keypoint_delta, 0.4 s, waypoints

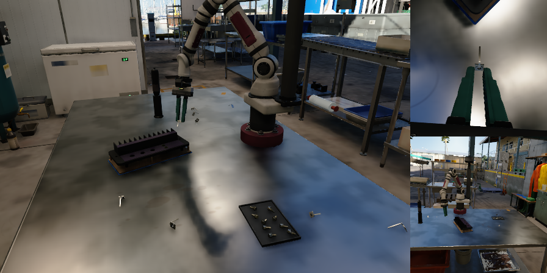R -113 412 1143, -12 97 -20, -96 -7 26, 13. Camera 480, -1 40 92, 100 2 0

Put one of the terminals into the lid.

R466472438511505537519505510
